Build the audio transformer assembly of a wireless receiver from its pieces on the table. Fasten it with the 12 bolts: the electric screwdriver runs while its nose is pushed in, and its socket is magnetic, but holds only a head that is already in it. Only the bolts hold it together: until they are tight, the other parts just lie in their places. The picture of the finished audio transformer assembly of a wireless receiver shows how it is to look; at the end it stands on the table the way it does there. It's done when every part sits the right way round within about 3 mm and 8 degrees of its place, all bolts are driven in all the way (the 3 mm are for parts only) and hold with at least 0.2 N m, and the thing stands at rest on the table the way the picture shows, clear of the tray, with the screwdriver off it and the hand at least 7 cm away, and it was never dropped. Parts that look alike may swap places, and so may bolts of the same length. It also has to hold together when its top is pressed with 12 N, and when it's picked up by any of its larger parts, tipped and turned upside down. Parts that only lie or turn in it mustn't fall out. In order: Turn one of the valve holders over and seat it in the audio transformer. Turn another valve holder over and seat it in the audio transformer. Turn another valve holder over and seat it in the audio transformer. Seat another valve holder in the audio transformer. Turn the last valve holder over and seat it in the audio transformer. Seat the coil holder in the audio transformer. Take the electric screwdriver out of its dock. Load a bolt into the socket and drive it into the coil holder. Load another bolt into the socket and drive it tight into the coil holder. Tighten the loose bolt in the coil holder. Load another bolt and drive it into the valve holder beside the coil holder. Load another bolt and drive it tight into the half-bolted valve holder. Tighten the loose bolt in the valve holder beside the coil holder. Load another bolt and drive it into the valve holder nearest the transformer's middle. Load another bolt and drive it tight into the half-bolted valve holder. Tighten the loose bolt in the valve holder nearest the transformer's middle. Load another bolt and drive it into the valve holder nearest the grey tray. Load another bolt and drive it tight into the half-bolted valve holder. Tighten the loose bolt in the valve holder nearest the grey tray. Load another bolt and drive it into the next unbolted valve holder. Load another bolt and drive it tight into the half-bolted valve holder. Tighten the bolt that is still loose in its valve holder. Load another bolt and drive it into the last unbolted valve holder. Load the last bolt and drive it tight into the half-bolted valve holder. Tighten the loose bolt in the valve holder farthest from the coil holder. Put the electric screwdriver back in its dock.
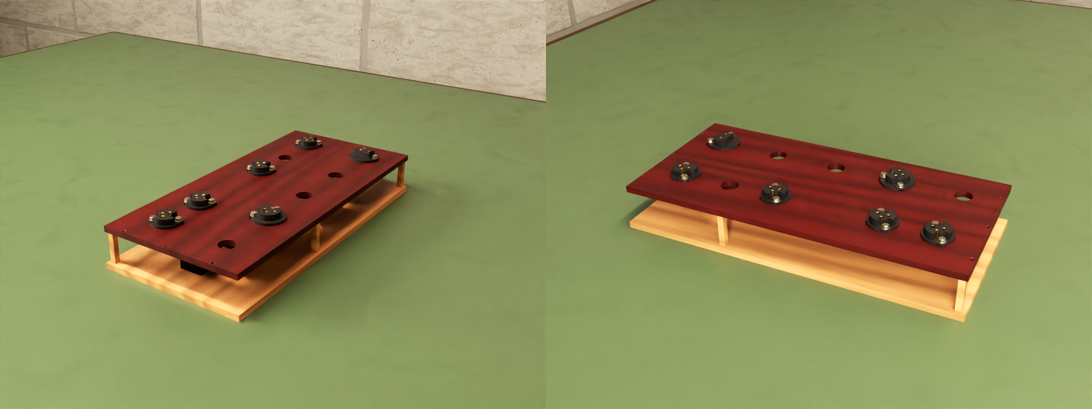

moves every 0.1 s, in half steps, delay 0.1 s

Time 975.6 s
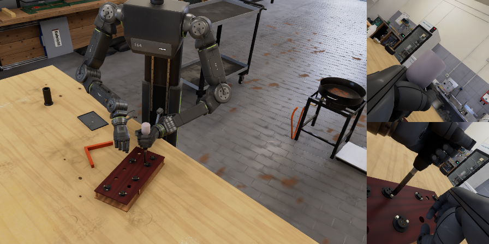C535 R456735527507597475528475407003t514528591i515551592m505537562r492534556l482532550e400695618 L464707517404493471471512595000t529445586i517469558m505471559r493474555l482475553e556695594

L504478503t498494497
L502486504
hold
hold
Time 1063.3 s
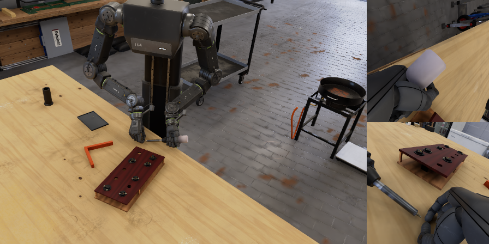C535 R470758575536593491477500403000t514530590i516546592m506537555r492536548l482535544e401702646 L506743552481488403460410519000t530445586i517469558m504471559r493474555l482475553e550698647

R501494502 L508480498500502500500i502492488
R500490500i499500500 L510470497498502496500
R500486500t500501500i499500499m500500501r500500501l500500501 L504456494494506492500m500492490
R499484498t501501500i500502500m500500504r500498502l500499502 L494442488488512486500
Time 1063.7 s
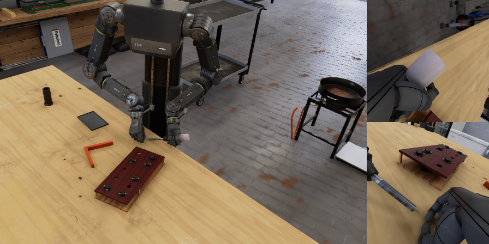C535 R471757575536593491477500403000t514529591i515547592m506537555r492536548l482535544e401702647 L507739552480488403460411520000t530445585i517469558m504471559r493474555l482475553e552697647

R499480494t501500500i500504500m499500505r500498503l500499503 L478430484483518480500
R498476487498498501500t501499500m500500503r500498503 L468422481478522475500
R496472479496498500500m500500504r500499503 L461418477476524472500
R494472471494496501500t500499500m500500503l500500501 L459414476476524470500
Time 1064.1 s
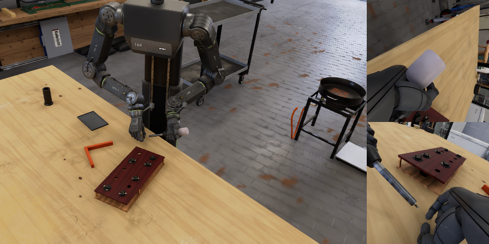C535 R470754573536593491478499403002t515529591i515550592m506537559r492533552l482534547e400701646 L503728549468482407452419533000t530445585i517469558m505471559r493474555l482475553e555697646

R494470467494496501500r500501503l501499503 L459412474473524469500
R493468465494496501500e487494471 L460414475473526469500i501492488
R494468467494496501500 L462416474474526471500
R493468470494496501500 L462418474474526471500
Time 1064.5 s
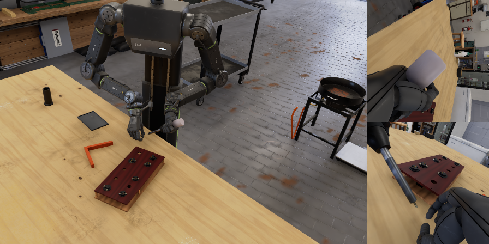C535 R469749567536593489480496402002t515529591i515551592m505537562r492534555l482533550e399701642 L496713544451476416445434551000t530445585i517469558m505471559r493474555l482475553e557697641

R492466471494496501500 L461426473474526471500
R492466471493496499500 L461436473473526469500
R491466469493496499500 L464454474473524469500
R492468468494496501500 L462472474476524470500
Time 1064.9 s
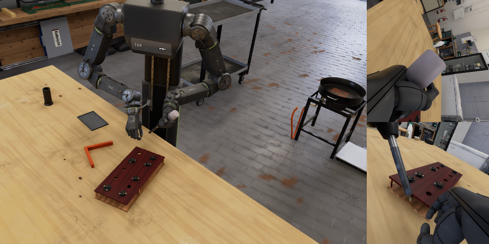C535 R468744563536592487482493402002t515529591i515551592m505537562r492534555l482533550e397700638 L490702540437474427444451566000t530445585i517469558m505471559r493474555l482475553e560698633

R492470468494496501500 L462488474476526470500
R492472468494496501500 L460496475476526470500
R492476466493496499500 L460500475475526468500
R490480463493496499500 L460500475475526468500
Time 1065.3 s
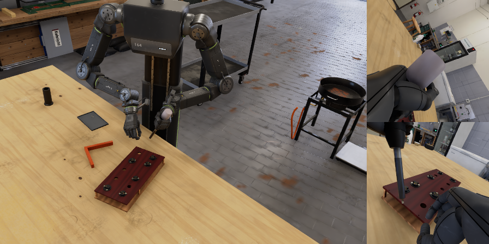C535 R467739556536592484484489402002t515529591i515551592m505537562r492534555l482533550e396698635 L482699536421476443448475582000t530445585i517469558m505471558r493474555l482475553e562698624

R489486461493494499500e489488470 L459500474475526468500r498491489
R488490459492494502500 L459498472476526470500
R490494458492494502500 L461500473476524470500
R491496460491494500500 L463502476478522471500i501492488
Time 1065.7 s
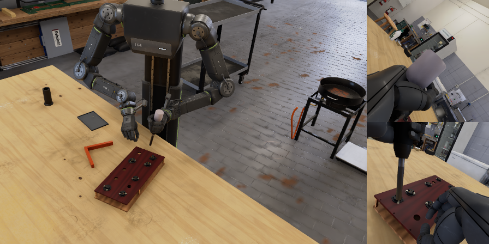C535 R465737550536591482487485402002t515529591i515551592m505537562r492534555l482533550e394697630 L475699532412483457457494590000t530445585i517469559m505471559r492474555l482475553e562697614

R490496458491494500500 L470508482483520475500t498496498
R488496459491496500500 L477514487486516482500
R491494460491496500500 L486522494492510488500r499491488
R492496462492496502500 L493526499
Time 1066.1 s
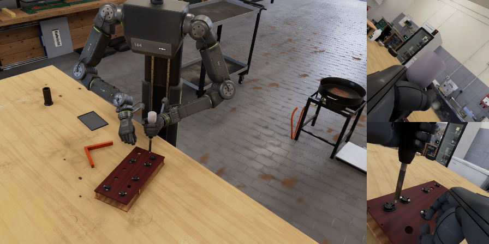C535 R463736541536590478491480402002t515529591i515551592m505537562r492534555l482533550e394696626 L469701528405492470469511594000t530445586i517469559m505471559r492474555l482475553e562696606

R495496469494496501500 L498522501
R494496476496496500500 L501518502
R497496486
L501504502501500497500
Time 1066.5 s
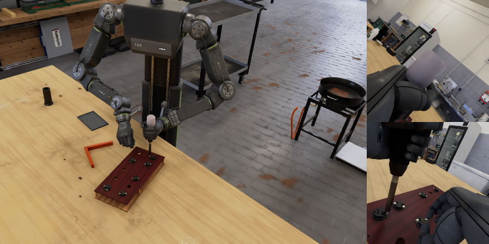C535 R462736536537590476493477403002t515529591i515551592m505537562r492534555l482533550e394695622 L468705528405493471470512595000t530445586i517469559m505471559r492474555l482475553e562695603

R500498500498500501500
hold
L501498502499500498500
hold
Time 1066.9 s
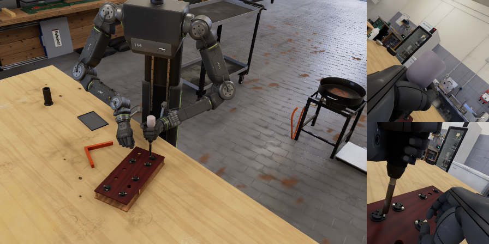C535 R462736535537590475494476403002t515529591i515551592m505537562r492534555l482533550e394694622 L468706528404494471470512595000t530445586i517469559m505471559r492474555l482475553e562695603

Lr500491488
hold
L499498503t499496497
Lr499491488
hold
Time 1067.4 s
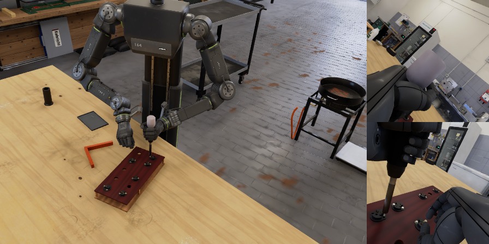C535 R462736535536590475493476403002t515529591i515551592m505537562r492534555l482533550e394694622 L469706528404494471471513595000t530445586i517469559m505471559r493474555l482475553e562695603

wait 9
Li500492487
hold
hold
hold
L501500502r498491488
L501502502
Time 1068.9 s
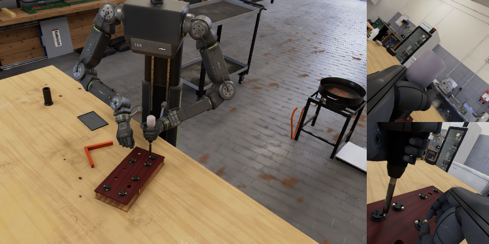C535 R462736535536590475493476403002t515529591i515551592m505537562r492534555l482533550e394694622 L468706528404494471471513595000t530445585i516469558m505471558r493474555l482475553e562695603

L503506501i501492488
Lt499496498r499491488
L501504502m500492489
hold
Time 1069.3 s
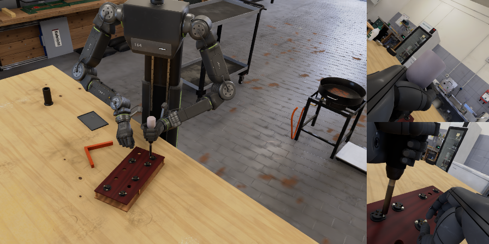C535 R462736535536590475493476403002t515529591i515551592m505537562r492534555l482533550e394694622 L469707528404494471470513595000t530445585i516469559m505471558r492474555l482475553e562695603

hold
L497498504
hold
Li502492488
hold
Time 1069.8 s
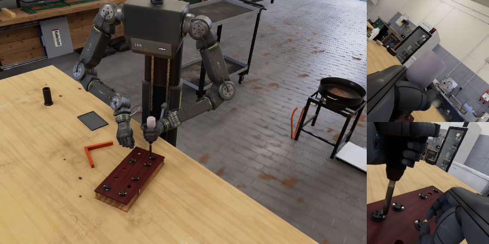C535 R462736535536590475493476403002t515529591i515551592m505537562r492534555l482533550e394694622 L469707528404494471470513595000t530445586i516469559m505471558r492474555l482475553e562695603

Lt498496498
L501498502
L501500502
L499500503
Lm500492490
Lr500491488
L498498501
L498500501
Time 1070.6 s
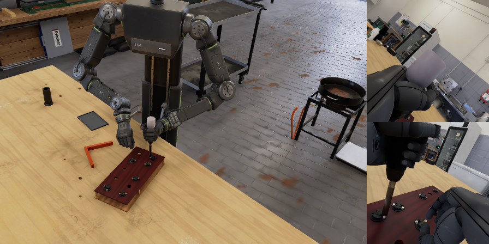C535 R462736535536590475493476403002t515529591i515551592m505537562r492534555l482533550e394694622 L468707528404494471471513595000t530445586i517469558m505471558r492474555l482475553e562695603

hold
hold
Li501492488
Lt499496497
Lr499491487
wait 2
Lr498491488
hold
Lm499492490
L501498502
L501494502
L501490502
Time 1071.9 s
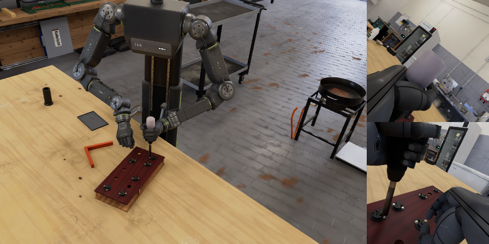C535 R462736535536590475493476403002t515529591i515551592m505537562r492534555l482533550e394694622 L468707528404494471471513595000t530445585i517469558m504471558r492474555l482475553e561695603

hold
Lr499491488
R499498503 Lm500492490
hold
hold
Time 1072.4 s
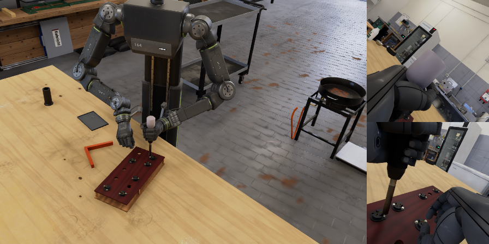C535 R462736535536590475493476403002t515529591i515551592m505537562r492534555l482533550e394694622 L468706528404494471471513595000t530445585i517469558m504471558r492474555l482475553e561695603

hold
Lt498497498
Li500491488
hold
hold
hold
Lm500492490
Li501492487
Lr500491488
Li502492487
hold
hold
Lr499491488
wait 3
Lt499497498
L501500502
L501502502
L501502502
L501502502
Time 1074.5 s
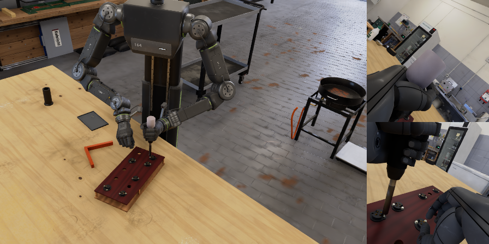C535 R462736535536590475493476403002t515529591i515551592m505537562r492534555l482533550e394694622 L468707528404494471470513595000t530445585i517469558m505471558r493474555l482475553e561695603

L502500504l499492485
Li501491488r498491488
L500500504t499496498
L499500503
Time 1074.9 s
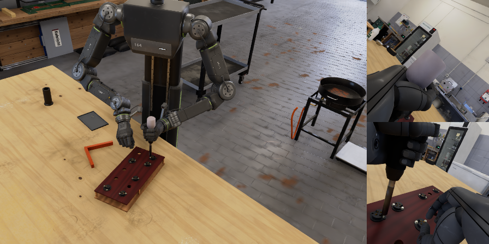C535 R462736535536590475493476403002t515529591i515551592m505537562r492534555l482533550e394694622 L469707528404494471470513595000t530445585i517469558m505471558r492474555l482475553e562695603

hold
hold
L499500503l500492485
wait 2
L502500504r499491489
hold
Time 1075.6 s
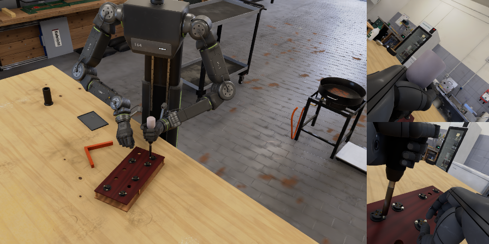C535 R462736535536590475493476403002t515529591i515551592m505537562r492534555l482533550e394694622 L469707528404494471471513595000t530445586i517469558m505471558r492474555l482475553e562695603

L501500502
hold
hold
hold
L501502502r500491488
hold
hold
L501500502r499491488l500492485
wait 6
L501498502
L499492503
L499492503r498491488
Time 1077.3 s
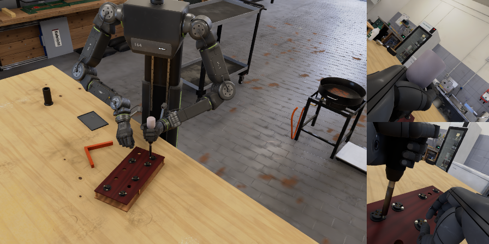C535 R462736535536590475493476403002t515529591i515551592m505537562r492534555l482533550e394694622 L469707528404494471471513595000t530445585i517469558m505471558r493474555l482475553e562695603

hold
L499494503
hold
hold
Lr499491488
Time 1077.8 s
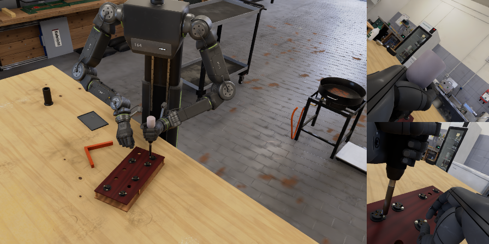C535 R462736535536590475493476403002t515529591i515551592m505537562r492534555l482533550e394694622 L468706528404494471471513595000t530445585i517469559m505471558r492474555l482475553e562695603

hold
hold
hold
Ll501491485
hold
hold
hold
Ll500492485
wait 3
Ll500492485
hold
Lr500491488l499492485
Lt498497498
hold
hold
L500500500r499491488
L500502500
L500502500
L501502502
Lt499496498
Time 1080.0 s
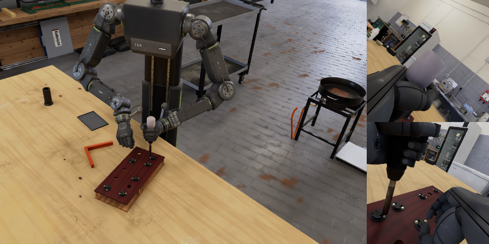C535 R462736535536590475493476403002t515529591i515551592m505537562r492534555l482533550e394694622 L468707528404494471470513595000t530445585i517469559m505471558r493474555l482475553e561695603

L500500504
L500498504
hold
L501498502r498491488
Ll500492485
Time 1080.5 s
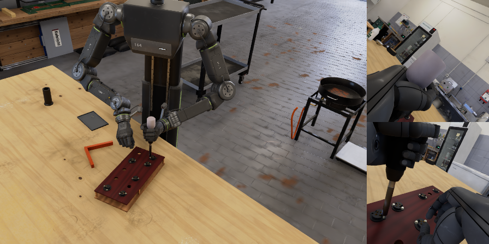C535 R462736535536590475493476403002t515529591i515551592m505537562r492534555l482533550e394694622 L469707528404494471470513595000t530445586i517469559m505471558r492474555l482475553e562695603

hold
L501498502
hold
hold
L499500503
Lr499491487
L498500501
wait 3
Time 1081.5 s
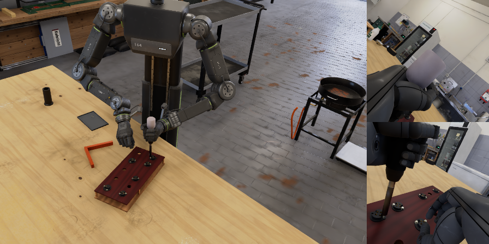C535 R462736535536590475493476403002t515529591i515551592m505537562r492534555l482533550e394694622 L469707528404494471471513595000t530445586i517469558m505471558r492474555l482475553e561695603

hold
hold
Lr500491488
L501500502
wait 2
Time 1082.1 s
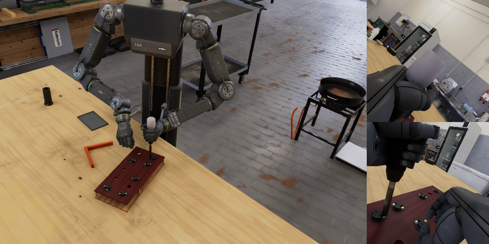C535 R462736535536590475493476403002t515529591i515551592m505537562r492534555l482533550e394694622 L469707528404494471471513595000t530445586i517469558m505471558r493474555l482475553e561695603

Lr499491488l501491485
hold
hold
Ll500492485
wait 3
Ll499492485
hold
Lr498491488
hold
hold
Li502492487
Lr499491488
hold
hold
L501500502
L501502502
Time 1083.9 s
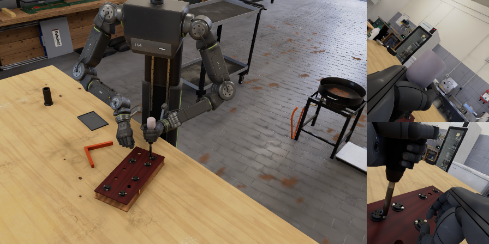C535 R462736535536590475493476403002t515529591i515551592m505537562r492534555l482533550e394694622 L469708528404494471471513595000t530445586i517469558m505471558r492474555l482475553e561695603

L501504502
L501506502l500492485
L499506503
L496506502
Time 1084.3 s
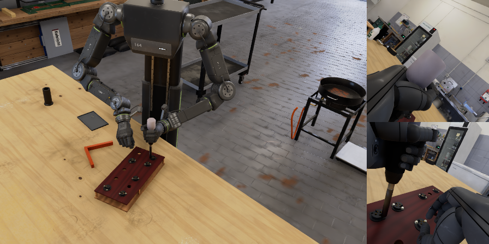C535 R462736535536590475493476403002t515529591i515551592m505537562r492534555l482533550e394694622 L469709528404494471471513595000t530445586i517469558m505471558r492474555l482475553e561695602

L496506502r499491488
L496506502
Li501492488
L499504503
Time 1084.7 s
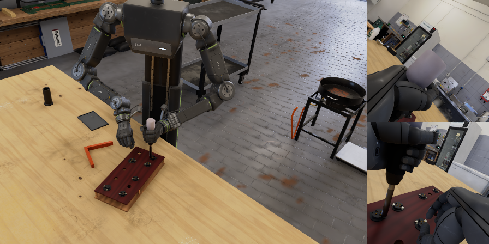C535 R462736535536590475493476403002t515529591i515551592m505537562r492534555l482533550e394694622 L468709528404495471471513595000t530445586i517469558m505471558r492474555l482475553e561695602

L502502504
hold
L501502502
L499502503
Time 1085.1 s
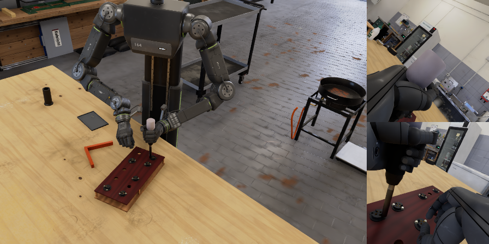C535 R462736535537590475493476403002t515529591i515551592m505537562r492534555l482533550e394694622 L468709528404495471471513595000t530445586i517469558m505471558r492474555l482475553e561695602

hold
hold
L499504503
hold
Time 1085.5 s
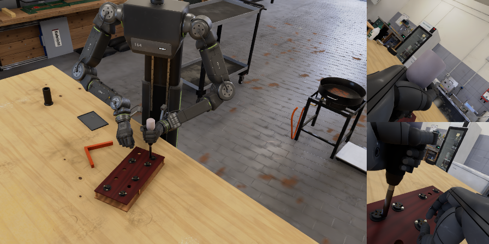C535 R462736535536590475493476403002t515529591i515551592m505537562r492534555l482533550e394694622 L468709528404495471471513595000t530445586i517469558m505471558r492474555l482475553e561696602

L502504504
hold
Li500491488
hold
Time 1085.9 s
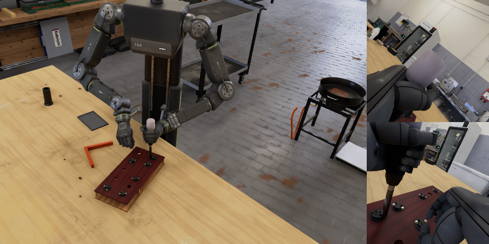C535 R462736535536590475493476403002t515529591i515551592m505537562r492534555l482533550e394694622 L468709528404495471471513595000t530445586i517469558m505471558r492474555l482475553e561695602

hold
hold
hold
hold
